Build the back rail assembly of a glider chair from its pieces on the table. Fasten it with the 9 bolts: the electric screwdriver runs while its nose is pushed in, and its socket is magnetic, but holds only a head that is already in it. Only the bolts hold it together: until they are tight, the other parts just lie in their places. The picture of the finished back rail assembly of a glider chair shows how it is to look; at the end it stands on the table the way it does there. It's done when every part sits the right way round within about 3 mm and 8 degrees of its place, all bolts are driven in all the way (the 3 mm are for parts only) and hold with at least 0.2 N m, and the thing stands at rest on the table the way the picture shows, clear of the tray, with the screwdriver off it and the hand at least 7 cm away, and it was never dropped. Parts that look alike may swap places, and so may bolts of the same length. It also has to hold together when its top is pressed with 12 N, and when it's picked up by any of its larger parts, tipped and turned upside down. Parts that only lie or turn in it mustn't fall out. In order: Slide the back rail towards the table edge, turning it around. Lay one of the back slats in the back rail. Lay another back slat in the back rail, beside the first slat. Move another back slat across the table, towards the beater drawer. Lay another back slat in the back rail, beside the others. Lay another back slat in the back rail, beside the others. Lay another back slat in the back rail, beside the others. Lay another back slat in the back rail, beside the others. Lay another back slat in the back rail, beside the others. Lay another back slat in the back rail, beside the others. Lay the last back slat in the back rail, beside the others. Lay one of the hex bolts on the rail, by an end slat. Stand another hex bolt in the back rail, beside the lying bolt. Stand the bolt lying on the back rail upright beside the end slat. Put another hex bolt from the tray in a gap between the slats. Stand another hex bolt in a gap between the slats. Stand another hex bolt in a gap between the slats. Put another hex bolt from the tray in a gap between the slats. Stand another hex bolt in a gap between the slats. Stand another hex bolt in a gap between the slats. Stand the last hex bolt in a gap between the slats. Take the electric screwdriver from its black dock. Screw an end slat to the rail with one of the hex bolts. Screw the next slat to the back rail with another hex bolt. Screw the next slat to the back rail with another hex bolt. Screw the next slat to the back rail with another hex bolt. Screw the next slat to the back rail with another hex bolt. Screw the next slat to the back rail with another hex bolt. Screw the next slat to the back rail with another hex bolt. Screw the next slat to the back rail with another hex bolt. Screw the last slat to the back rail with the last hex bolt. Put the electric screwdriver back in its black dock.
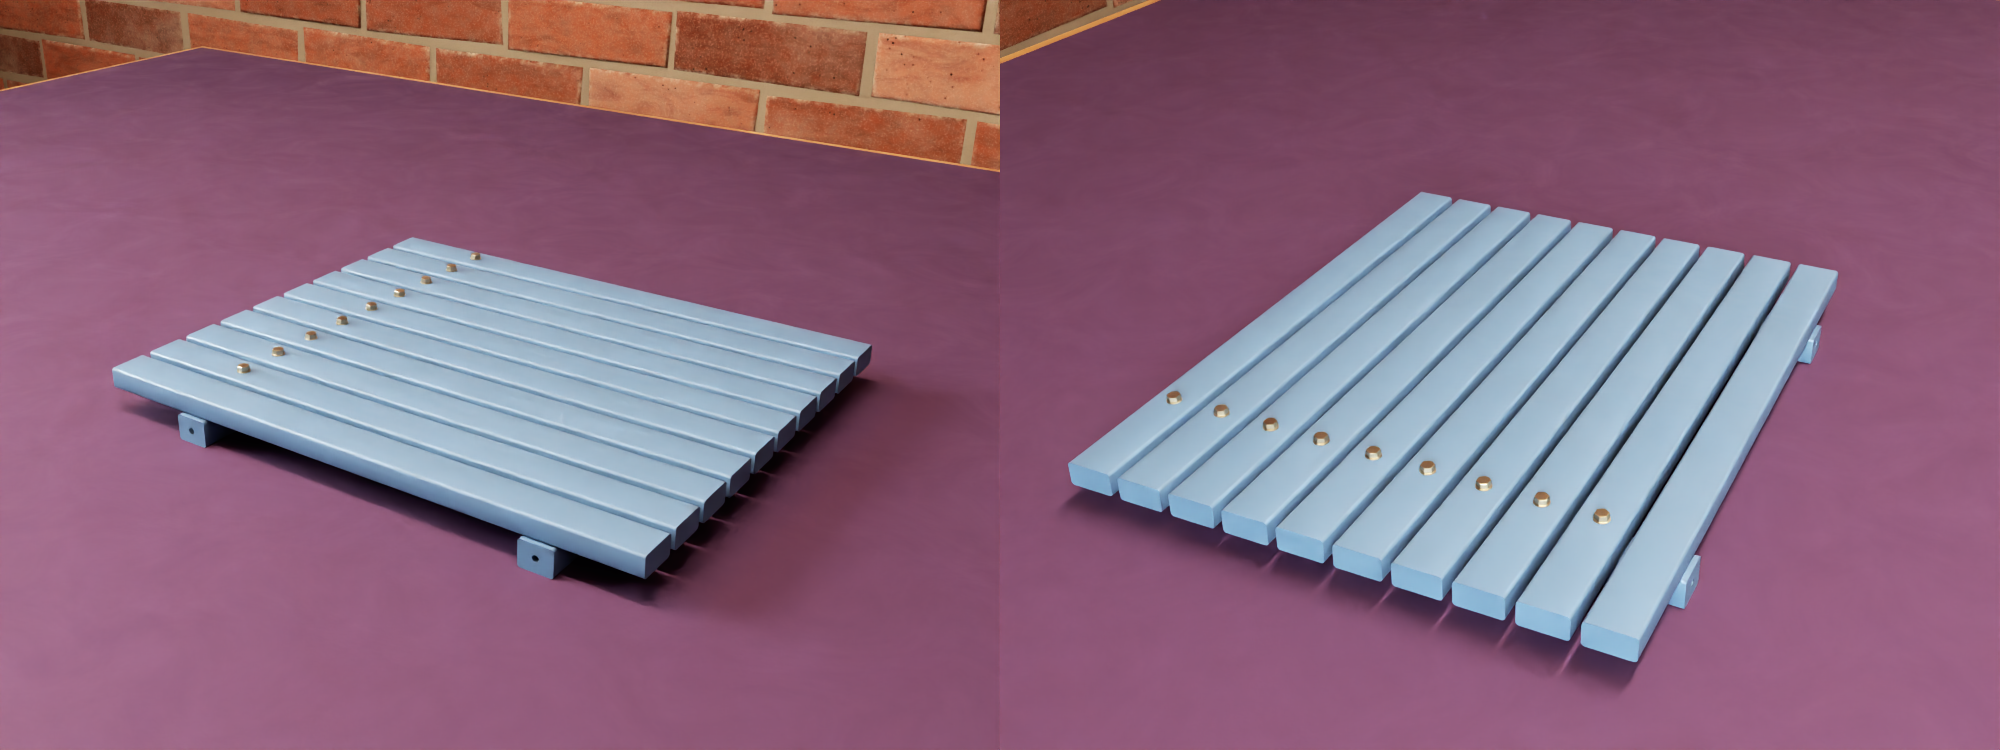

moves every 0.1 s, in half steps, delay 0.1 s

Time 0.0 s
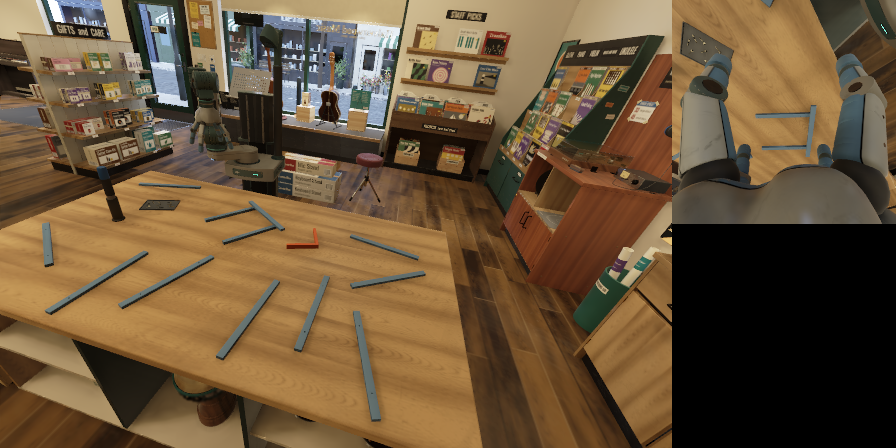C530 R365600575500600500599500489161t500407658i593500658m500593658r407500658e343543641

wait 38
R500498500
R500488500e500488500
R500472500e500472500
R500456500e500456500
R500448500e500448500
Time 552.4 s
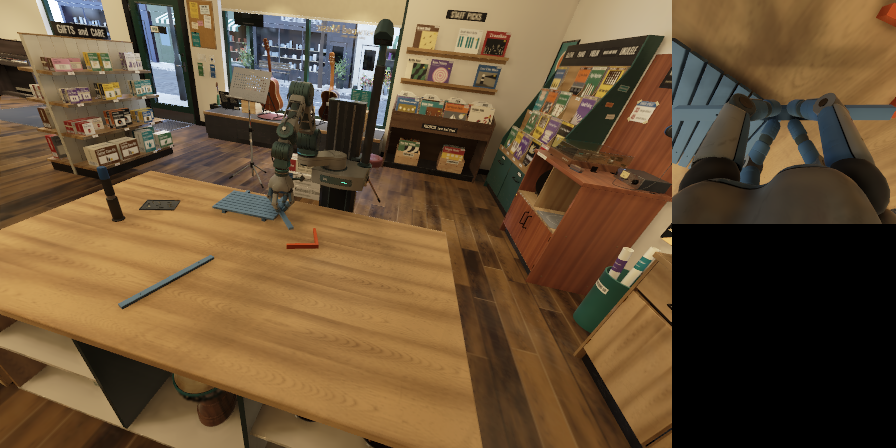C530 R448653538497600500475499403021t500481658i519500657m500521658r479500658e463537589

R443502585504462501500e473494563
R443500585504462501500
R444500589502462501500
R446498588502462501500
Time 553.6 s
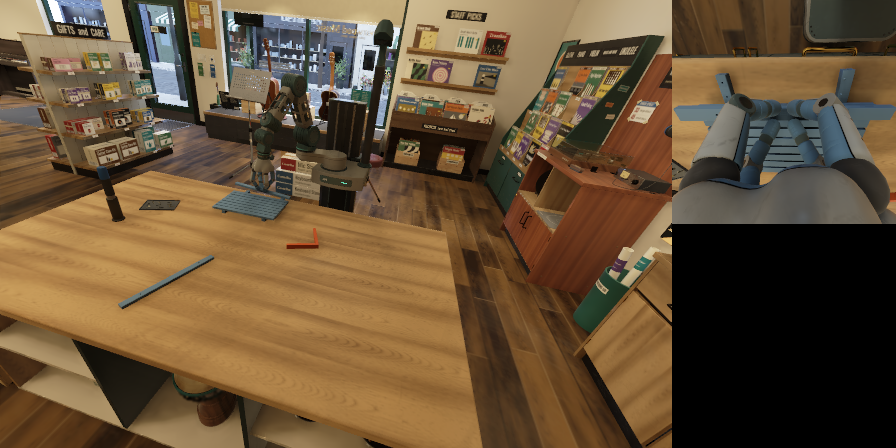C530 R419656590494600501552504415020t500481658i519500657m500521658r479500658e451534621

R499518504
R500512502500500500500
hold
hold
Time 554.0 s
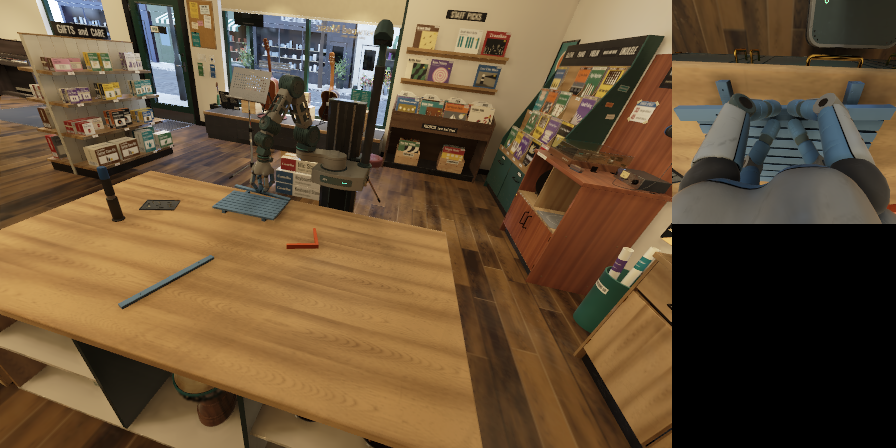C530 R418660591494600502553505415020t500481658i519500657m500521658r479500658e450535620

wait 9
R500502500
R500506500
R500508498
R500506498
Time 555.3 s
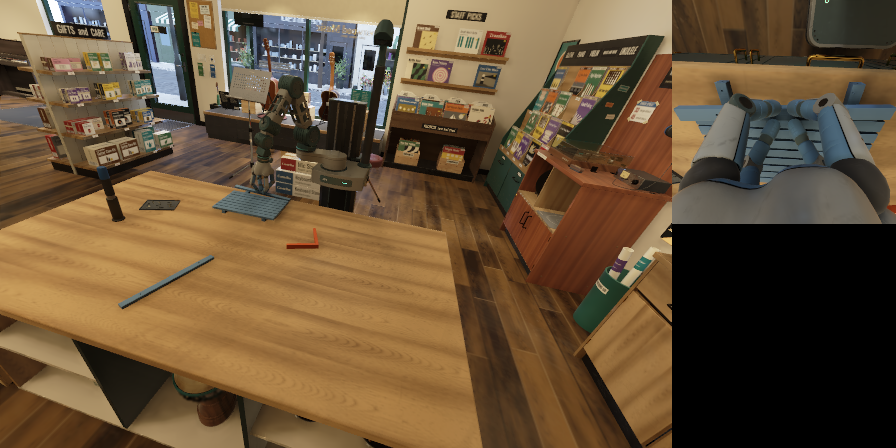C530 R418660591494600502553505415020t500481658i519500657m500521658r479500658e449536619

R500506500
hold
R500504500
hold
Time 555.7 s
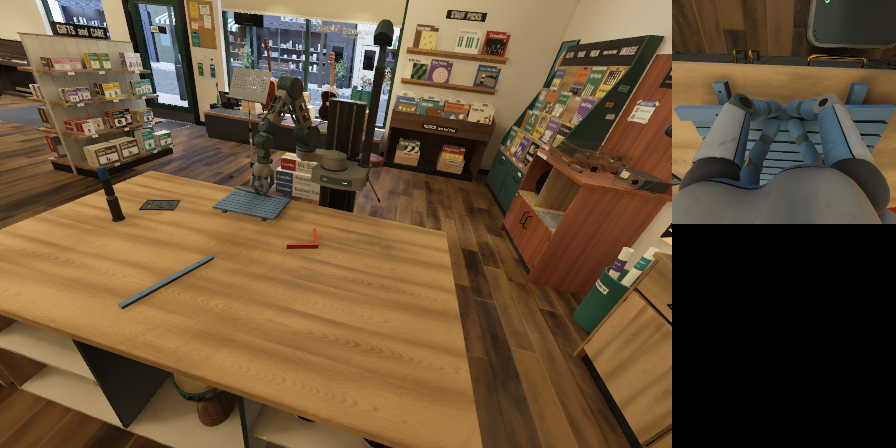C530 R418662591494600502553505415020t500481658i519500657m500521658r479500658e448536618

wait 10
Rt500518490i476500486m500474485r526500485
Rt500515492i480500489m500478488r522500488
Rt500513494i482500491m500480490r520500490
Rt500507497i490500496m500488495r512500495
Rt500501499i498500499m500496499r504500499
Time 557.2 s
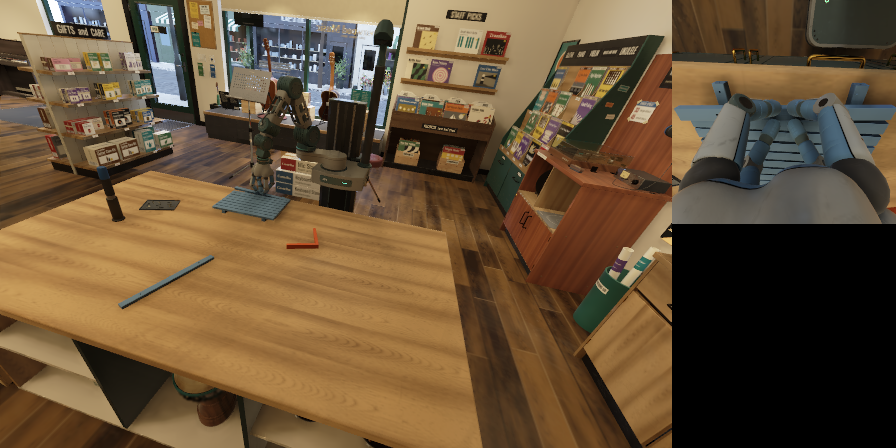C530 R418662591494600502553504416020t500481658i519500657m500521658r479500658e448536618

Rt500499500i501500501m500499500r501500500
Ri501500500r502500499
Rt500499500i501500500m500499499r501500499
Rt500498500i502500500m500500499
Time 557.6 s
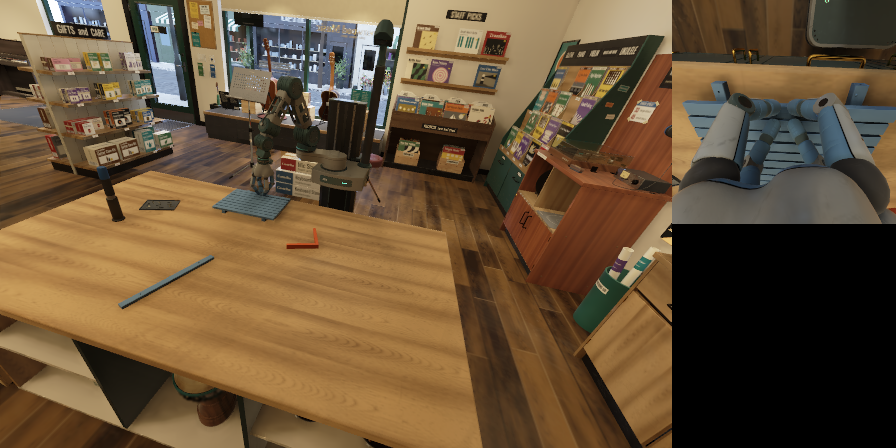C530 R418662590494600502553505415021t500481658i520500658m500520658r480500658e448536618

Rt500499500i501500500r499500500
Rt500498500i502500500m500503500r497500500
hold
hold
Rt500499500i501500500
Rt500497500i503500500m500503500r497500500
Rt500497500i503500500
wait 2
Rt500492500i508500500m500507500r492500500
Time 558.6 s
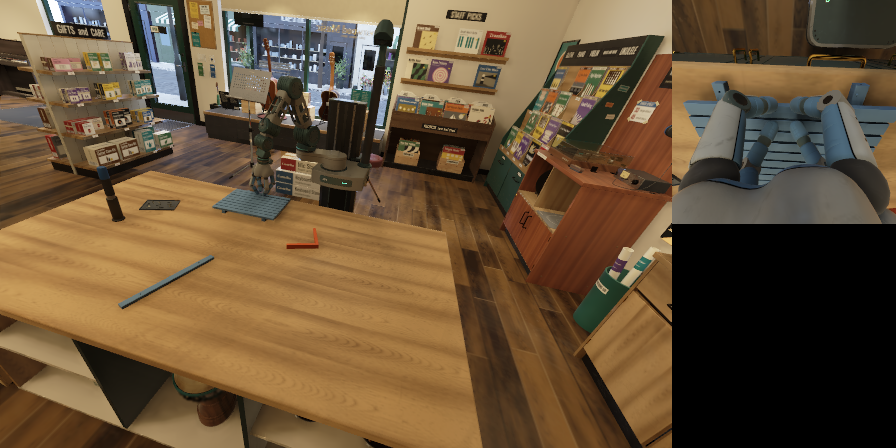C530 R418662590494600502553505415032t500475658i525500658m500525657r475500657e448536618

Rm500507500
Rr494500500
hold
hold
hold
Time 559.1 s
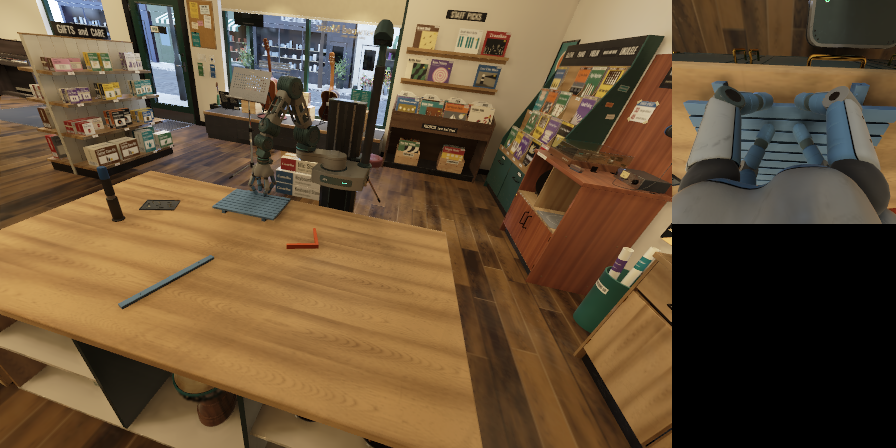C530 R418662590494600502553505415046t500467658i533500658m500532657r467500657e448536618

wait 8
R500498500
R500494500
R501486498
R499474488500500498500
R496460476499500496500
